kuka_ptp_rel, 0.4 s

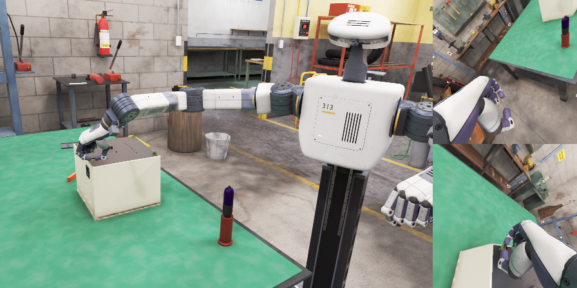R joints 69 71 -65 73 44 -77 49, 560 -668 210, -15 -17 -97, 64 -76 4, 4, tips 16 33 106, 19 59 108, 7 45 65, -10 42 58, -21 41 52. L joints 72 61 -53 106 91 -76 -6, 538 244 304, 0 0 -100, -67 74 0, 14, tips 18 -27 106, 17 -67 108, 6 -44 74, -10 -40 66, -21 -39 59. Torso joints 679. Base. Camera 1241 236 655, -80 -50 -32, -55 84 5

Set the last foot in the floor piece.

R: PTP_REL {A1 -1.03, A2 -0.21, A3 -0.19, A4 -0.09, A5 -0.24, A6 0.89, A7 0.88}
R: GRIP(0.0)
L: GRIP(13.5)
